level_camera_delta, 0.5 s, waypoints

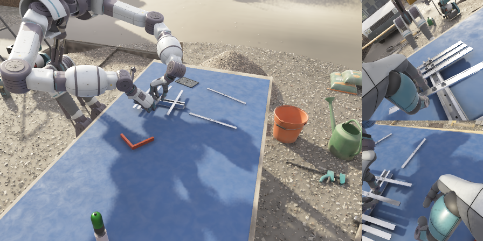R -194 848 1280, -18 83 54, 88 37 -28, 13, tips 24 34 134, 26 82 135, 9 54 92. L -120 898 1459, 0 100 1, 95 0 -31, 10, tips 22 -41 153, 34 -70 155, 9 -71 154. Base. Camera 968, 1 59 81, 100 -2 0

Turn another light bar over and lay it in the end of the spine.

R500500500500500500501t500499500i501500500m500500500 L500504500500500501490t503485496i498508497m500504498 B501499500
